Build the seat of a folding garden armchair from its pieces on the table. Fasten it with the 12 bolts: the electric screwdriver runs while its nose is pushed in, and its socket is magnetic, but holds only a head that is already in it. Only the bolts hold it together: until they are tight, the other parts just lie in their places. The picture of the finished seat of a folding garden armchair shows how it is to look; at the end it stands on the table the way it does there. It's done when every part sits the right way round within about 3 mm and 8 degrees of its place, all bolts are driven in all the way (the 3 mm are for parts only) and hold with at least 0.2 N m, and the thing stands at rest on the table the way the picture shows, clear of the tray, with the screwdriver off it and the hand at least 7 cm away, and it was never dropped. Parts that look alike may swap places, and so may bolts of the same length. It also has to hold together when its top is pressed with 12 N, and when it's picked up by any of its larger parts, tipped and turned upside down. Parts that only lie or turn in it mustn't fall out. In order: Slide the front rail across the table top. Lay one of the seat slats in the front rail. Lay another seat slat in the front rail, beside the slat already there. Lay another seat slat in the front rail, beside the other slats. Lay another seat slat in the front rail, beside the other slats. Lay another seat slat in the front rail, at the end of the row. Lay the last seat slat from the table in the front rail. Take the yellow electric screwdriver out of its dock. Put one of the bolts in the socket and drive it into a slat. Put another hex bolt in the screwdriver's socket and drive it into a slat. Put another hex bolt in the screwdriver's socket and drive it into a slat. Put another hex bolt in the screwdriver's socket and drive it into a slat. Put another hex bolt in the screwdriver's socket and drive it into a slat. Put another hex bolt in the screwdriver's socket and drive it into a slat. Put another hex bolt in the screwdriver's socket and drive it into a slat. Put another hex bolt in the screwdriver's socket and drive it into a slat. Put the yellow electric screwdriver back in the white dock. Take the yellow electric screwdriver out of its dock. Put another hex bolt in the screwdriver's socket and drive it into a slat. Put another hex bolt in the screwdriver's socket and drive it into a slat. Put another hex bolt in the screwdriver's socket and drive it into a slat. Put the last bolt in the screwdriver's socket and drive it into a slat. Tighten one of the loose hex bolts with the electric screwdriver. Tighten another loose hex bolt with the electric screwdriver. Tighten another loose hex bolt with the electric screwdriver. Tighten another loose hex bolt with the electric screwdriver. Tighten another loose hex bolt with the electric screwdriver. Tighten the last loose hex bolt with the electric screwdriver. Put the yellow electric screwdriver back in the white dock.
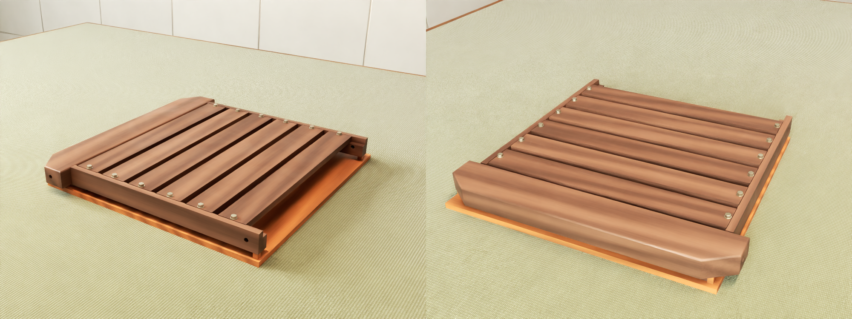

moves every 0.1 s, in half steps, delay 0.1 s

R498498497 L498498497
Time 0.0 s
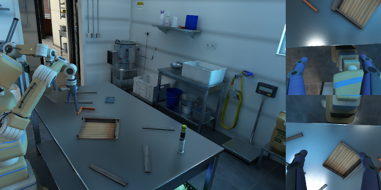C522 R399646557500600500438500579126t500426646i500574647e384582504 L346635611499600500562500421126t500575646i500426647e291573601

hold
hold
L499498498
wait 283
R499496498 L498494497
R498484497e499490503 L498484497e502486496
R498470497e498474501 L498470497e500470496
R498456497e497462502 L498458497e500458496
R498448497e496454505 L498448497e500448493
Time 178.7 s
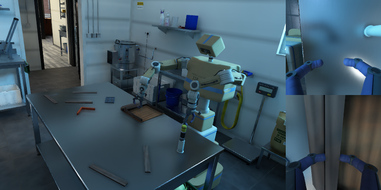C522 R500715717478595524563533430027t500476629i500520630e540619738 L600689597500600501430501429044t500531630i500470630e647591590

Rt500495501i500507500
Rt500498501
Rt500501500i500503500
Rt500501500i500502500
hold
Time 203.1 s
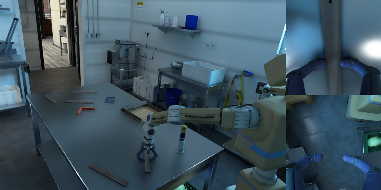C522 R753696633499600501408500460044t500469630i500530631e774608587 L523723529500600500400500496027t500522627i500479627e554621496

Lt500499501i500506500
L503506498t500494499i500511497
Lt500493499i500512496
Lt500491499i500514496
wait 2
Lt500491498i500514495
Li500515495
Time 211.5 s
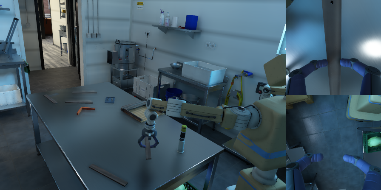C522 R753696633500600501408500460044t500469630i500530631e774608587 L523698529501600500400501496025t500523630i500480630e551607487

L523448540
L526440545
L527438547i500514494e517466546
L528436548
L527438547e526462552
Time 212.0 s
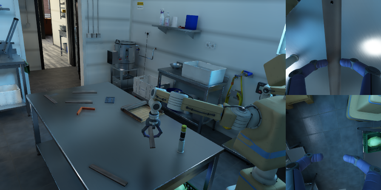C522 R753696633500600501408500460044t500469630i500530631e774608587 L529685541500600500400500496025t500523630i500480630e553601494

L528440548i500514493
L526440548e537462557
L527440549
L529440550e546464561
L536448546
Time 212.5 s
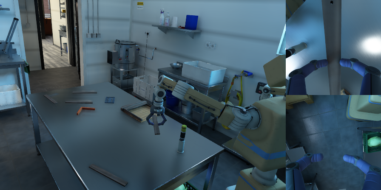C522 R753696633499600501408500460044t500469630i500530631e774609587 L535669554500600500400501496025t500522630i500480630e560591506

L547456541
L561468532e529476527
L570480524
L577490517e515478505
L582496517
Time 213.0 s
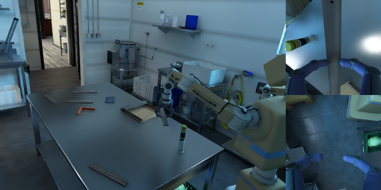C522 R753696633499600500408500460044t500469630i500530631e774608587 L550661564500600500400500496025t500522630i500480630e568583513

L585496517
L584494520e520490520
L581494519e527484523
L578494519
L577494517
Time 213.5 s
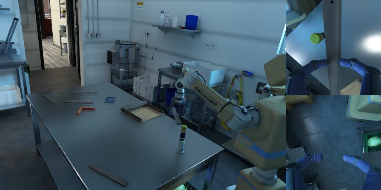C522 R753696633499600500408500460044t500469630i500530631e774608587 L571660569500600500400500496025t500522630i500480630e572579515

L578494519
L580494518e540490529
L580492518
L580492518e545490530
L577494517
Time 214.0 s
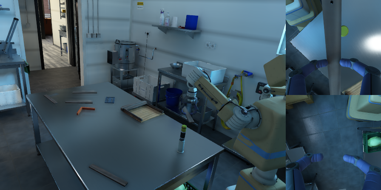C522 R753697633499600500408500460044t500469630i500530631e774608587 L592659575500600500400500496025t500522630i500480630e580576522

L575494517
L573496518
L573496518
L561496514
L546496509
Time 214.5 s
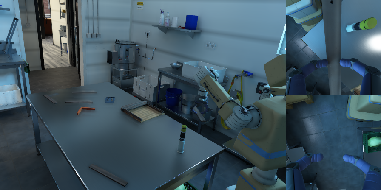C522 R753697633499600500408500460044t500469630i500530631e774608587 L611659580500600500400500496025t500522630i500480630e592576529

L525496503
hold
hold
hold
hold
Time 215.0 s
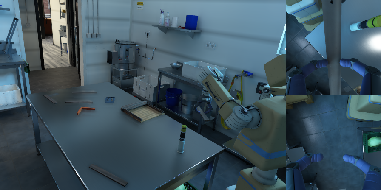C522 R753696633499600500408500460044t500469630i500530631e774608587 L616658581500600500400500496025t500522630i500480630e596576531

hold
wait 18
B501496505
B502490512
B504484520
B505478528
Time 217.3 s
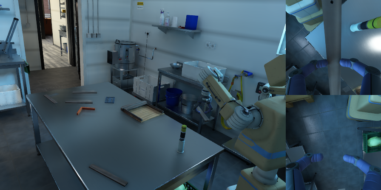C522 R752696636499600501409500458044t500469630i500530631e774608589 L616658581500600500400500494025t500522630i500480630e597576531

B507471536
B509465544
B511460551
B512454558
B513450563
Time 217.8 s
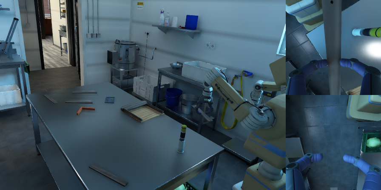C522 R743696654499600500417500444044t500469630i500530631e773608610 L617658579500600500402500479025t500522630i500480630e606576527

B515446568
B517442573
B518438578
B518436581
B519434583
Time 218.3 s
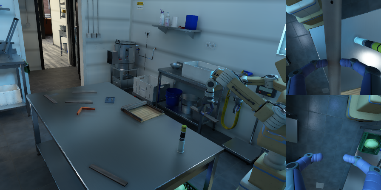C522 R725697679499600500432500427044t500469630i500530631e763608645 L620658577500600500410500457025t500522630i500480630e622576523

B520434584
B520433585
B520432586
B520432586
B520433584
